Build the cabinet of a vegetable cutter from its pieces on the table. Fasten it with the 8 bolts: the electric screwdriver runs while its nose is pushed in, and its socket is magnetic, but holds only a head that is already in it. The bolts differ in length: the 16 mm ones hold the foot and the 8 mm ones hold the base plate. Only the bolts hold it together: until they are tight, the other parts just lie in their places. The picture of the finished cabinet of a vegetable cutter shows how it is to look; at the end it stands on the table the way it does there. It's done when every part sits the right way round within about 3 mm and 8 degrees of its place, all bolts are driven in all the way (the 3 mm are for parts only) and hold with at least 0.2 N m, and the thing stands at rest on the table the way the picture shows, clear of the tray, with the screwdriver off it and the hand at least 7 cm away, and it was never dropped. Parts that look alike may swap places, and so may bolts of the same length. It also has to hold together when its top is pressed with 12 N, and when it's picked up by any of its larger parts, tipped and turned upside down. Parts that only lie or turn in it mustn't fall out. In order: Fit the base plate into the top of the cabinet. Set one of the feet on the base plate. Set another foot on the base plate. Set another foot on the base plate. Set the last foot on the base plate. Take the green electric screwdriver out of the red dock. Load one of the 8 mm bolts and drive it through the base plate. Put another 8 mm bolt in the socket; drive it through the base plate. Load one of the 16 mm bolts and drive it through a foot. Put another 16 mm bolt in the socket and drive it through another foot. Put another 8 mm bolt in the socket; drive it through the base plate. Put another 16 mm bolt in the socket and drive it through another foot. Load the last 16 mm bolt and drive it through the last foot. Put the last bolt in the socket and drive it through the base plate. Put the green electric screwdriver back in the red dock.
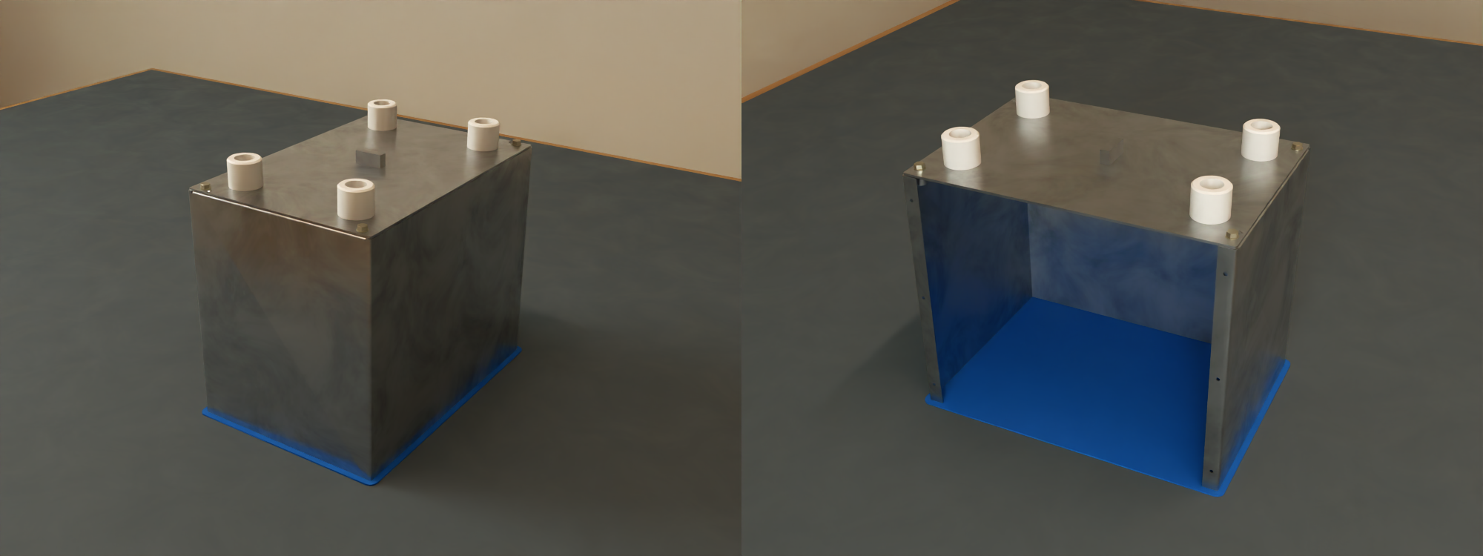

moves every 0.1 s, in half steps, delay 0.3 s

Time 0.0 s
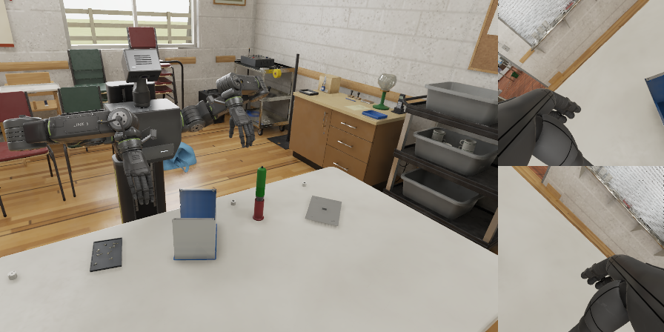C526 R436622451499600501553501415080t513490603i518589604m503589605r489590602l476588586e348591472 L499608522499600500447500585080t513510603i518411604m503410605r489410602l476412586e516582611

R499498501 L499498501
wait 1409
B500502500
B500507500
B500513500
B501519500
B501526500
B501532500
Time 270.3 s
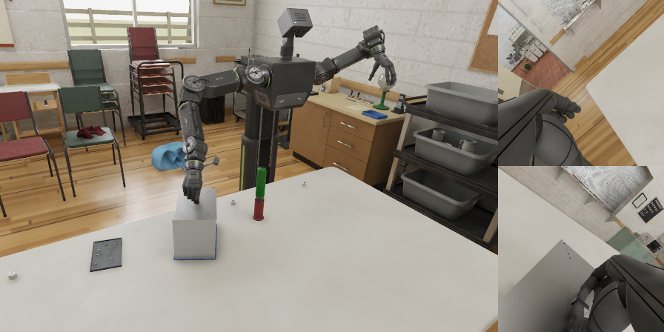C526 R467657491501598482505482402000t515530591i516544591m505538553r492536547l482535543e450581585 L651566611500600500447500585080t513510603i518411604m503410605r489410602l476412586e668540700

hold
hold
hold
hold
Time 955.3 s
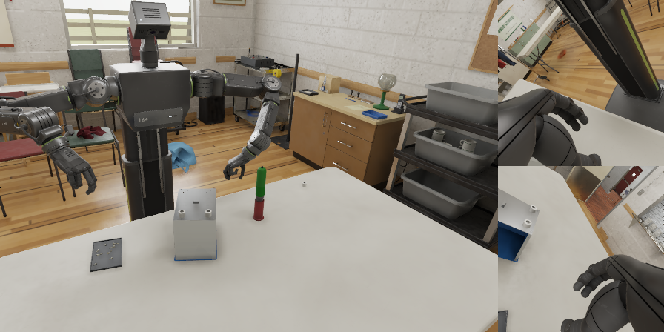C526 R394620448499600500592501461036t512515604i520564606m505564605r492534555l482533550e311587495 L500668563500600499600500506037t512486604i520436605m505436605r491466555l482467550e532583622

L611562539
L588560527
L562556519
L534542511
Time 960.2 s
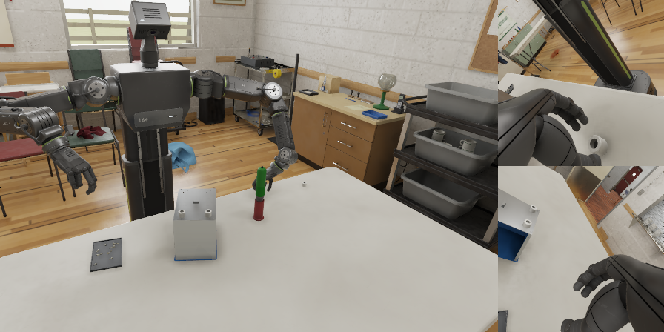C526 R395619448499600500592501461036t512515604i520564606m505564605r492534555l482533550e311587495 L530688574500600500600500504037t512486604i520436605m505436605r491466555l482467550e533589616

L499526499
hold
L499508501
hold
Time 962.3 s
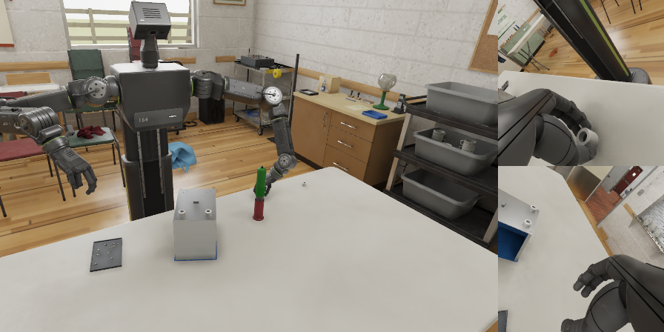C526 R395619448499600500592501461036t512515604i520564606m505564605r492534555l482533550e311587495 L530694574501600501600499504015t513474604i520446605m506446604r491466551l482467546e533593612

L500476503r500499498
L500456500500498503500
L500436497500494506500r500499499l500499499
L496410493502490510500r500499499
L491388486503486514500
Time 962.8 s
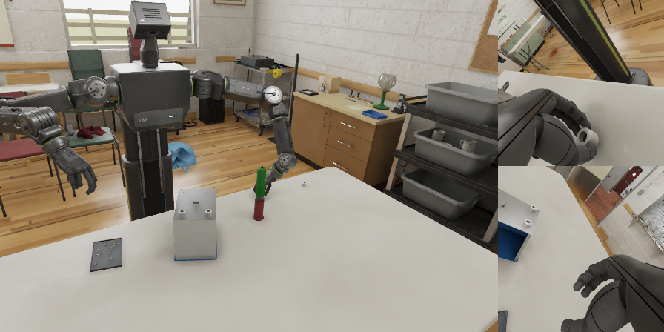C526 R395620448499600500592501461036t512515604i520564606m505564605r492534555l482533550e311587495 L530693574501600501600499504015t513474604i520446605m506446604r491465548l482466544e533592613

L484374476502482518500
L476370465502480521500
L467372454503480523500
L460376444504478524500
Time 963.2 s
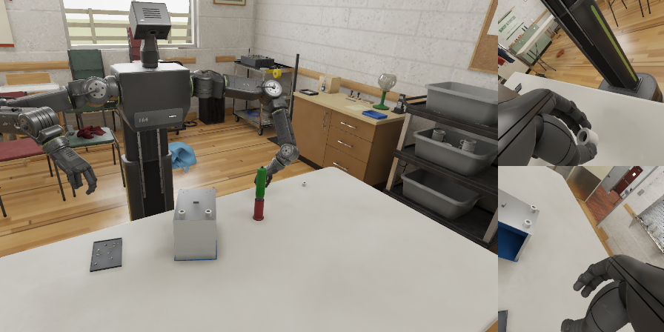C526 R395620448499600500592501461036t512515604i520564606m505564605r492534555l482533550e311587495 L530683573498600501600502508015t513474604i520446605m506446604r492464547l482465543e533587620

L453382431504478524500
L447390423504478524500
L441396417502478524500
L437402413502478524500
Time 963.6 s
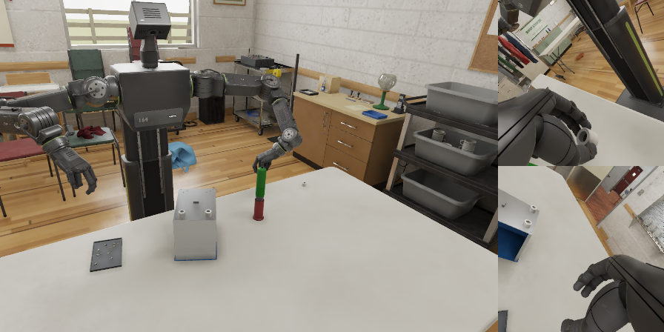C526 R394619448499600500592501461036t512515604i520564606m505564605r492534555l482533550e311587495 L526662567487599501597513519015t513474604i520446605m506446604r492464547l482465543e531582626

L434410407502478524500e512486459
Re501504499 L431418404503478525500
L430424400503478525500e514486443
Re503510497 L430432400503476525500
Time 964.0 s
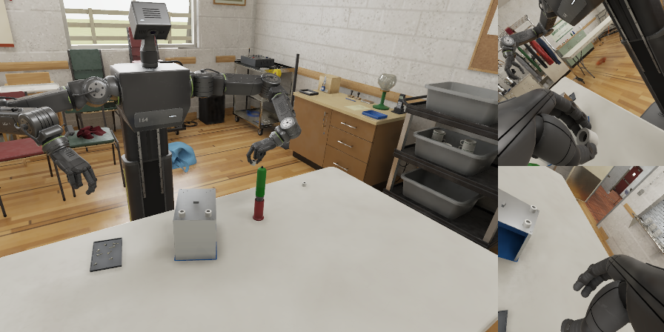C526 R395620448499600500592501461036t512515604i520564606m505564605r492534555l482533550e311587495 L517644554474597501592524531015t513474604i520446605m506446604r492464547l482465543e532581624

L428434396502476524500e512486433
Re503514497 L424442395503474525500t501489496
L423446390502472527500
L420458388502470530500e505526426
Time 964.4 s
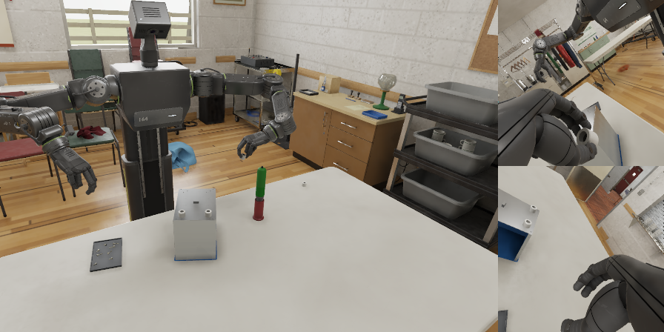C526 R394619448499600500592501461036t512515604i520564606m505564605r492534555l482533550e311585495 L505629536460592499582536544015t513474604i520446605m506446604r492464547l482465543e534579615

Re503508497 L423468390502468533500e501540431
L428482399503466534500e495554439
Re503494500 L443492418503466534500
L458502440502466533500e491560475
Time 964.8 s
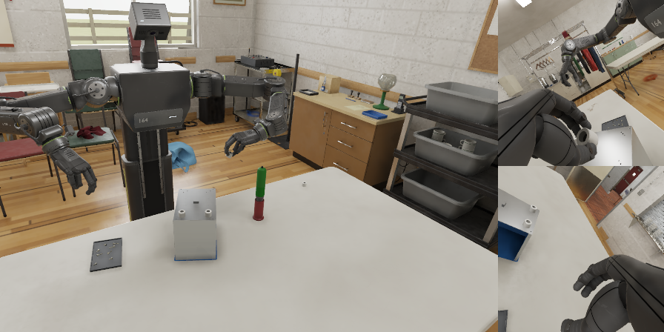C526 R394620448499600500592501461036t512515604i520564606m505564605r492534555l482533550e311587495 L492620518448585494569546556015t513474603i520446605m506446604r492464547l482465543e536580604

Re504512499 L473508462502474527500
L484508479502482518500t500489497e493546499
Re501498499 L491504492500490511500
hold
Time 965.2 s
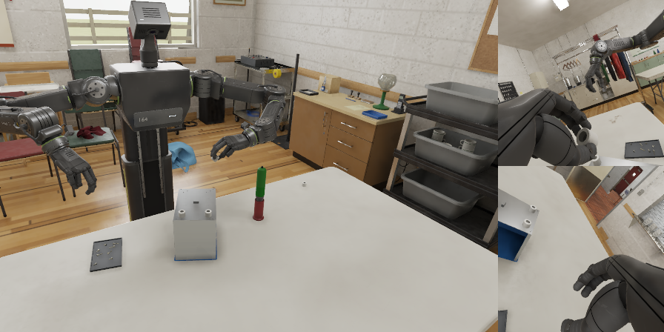C526 R394620447499600501592501461036t512515604i520564606m505564605r492534555l482533550e311586495 L481617503436575486549555568015t513474603i520447605m506446604r492464547l482465543e535588595

Lt501488497
hold
L499500501500498500500
hold
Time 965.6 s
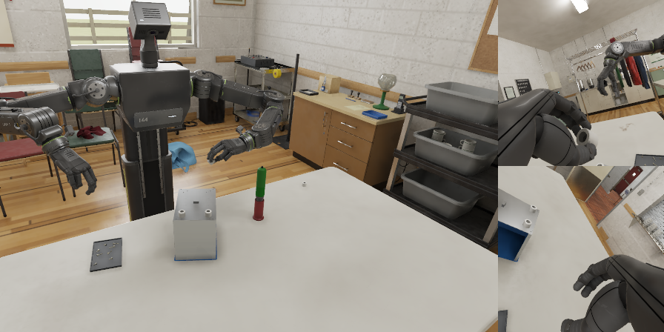C526 R394620448499600501592501461036t512515604i520564606m505564605r492534555l482533550e311587495 L479618500431570481539558572015t513474604i520447605m506446604r492464547l482465543e534593595

hold
hold
L500498503
hold
